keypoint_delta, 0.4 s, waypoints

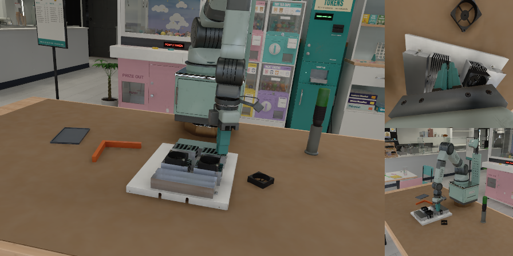R 110 347 828, 0 100 0, 20 0 -98, 6. Camera 428, 2 33 94, 100 -7 0

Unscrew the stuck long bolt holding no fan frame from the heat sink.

R500500500501500494499500506
